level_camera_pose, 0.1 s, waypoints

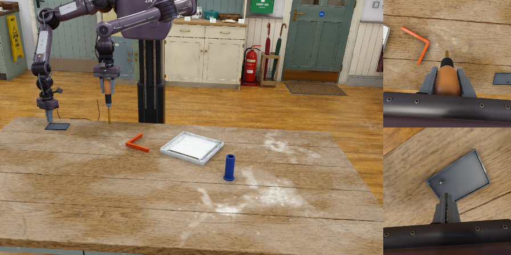R -738 815 1793, 0 100 -1, 90 0 -44, 2. L -375 577 1622, -1 100 0, -100 -1 6, 35. Base. Camera 862, 2 42 91, 100 -4 0
R315704698500600499590500456002 L406644656499600500400499506035 B500500500

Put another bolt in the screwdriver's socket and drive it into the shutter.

R318699696501600496598498482000 L406644656498600501400498506025
